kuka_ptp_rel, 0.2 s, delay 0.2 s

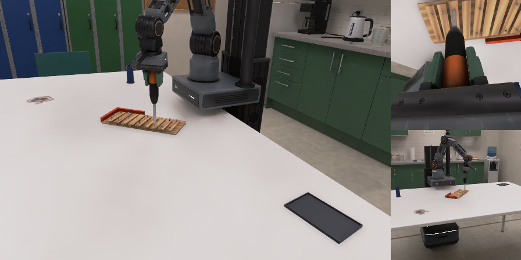R joints -36 20 110 -3 59 -14, 386 224 191, -9 -12 -99, 78 -63 0, 33. Torso joints 480. Base. Camera 726 1208 469, -42 -81 -41, -89 45 3

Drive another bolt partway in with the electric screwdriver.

PTP_REL {A1 0.11, A2 -0.08, A3 0.17, A4 -0.02, A5 -0.09, A6 -0.09}
GRIP(0.1)
